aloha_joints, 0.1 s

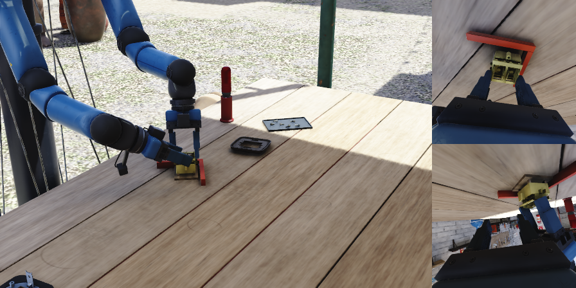R joints 14 24 65 59 -75 -82, 664 -166 97, 44 74 -51, -86 51 0, 56. L joints -27 37 57 7 -78 -28, 623 -93 64, 17 -22 -96, 81 59 1, 52. Torso joints 662. Base. Camera 1517 -1319 740, -50 77 -39, 84 54 -2
[-0.473, 0.639, 0.990, 0.126, -1.363, -0.482, 0.56, 0.236, 0.423, 1.139, 1.030, -1.309, -1.431, 0.60, 0.662, 0.000, 0.000, 0.000]

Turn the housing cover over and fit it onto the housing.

[-0.471, 0.633, 1.000, 0.127, -1.369, -0.483, 0.46, 0.236, 0.423, 1.139, 1.030, -1.309, -1.431, 0.60, 0.662, 0.000, 0.000, 0.000]
